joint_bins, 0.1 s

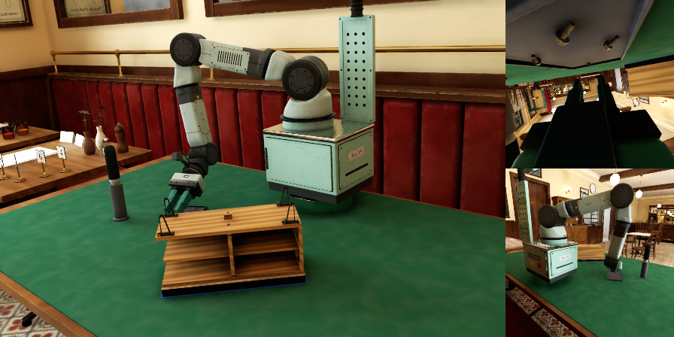R joints 67 69 6 121 104 58 -13, 349 -266 45, 84 26 -48, -30 95 0, 28. Camera 1178 846 573, -69 -66 -30, -67 74 -8

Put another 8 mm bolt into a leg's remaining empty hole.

128 129 128 128 128 128 128 28
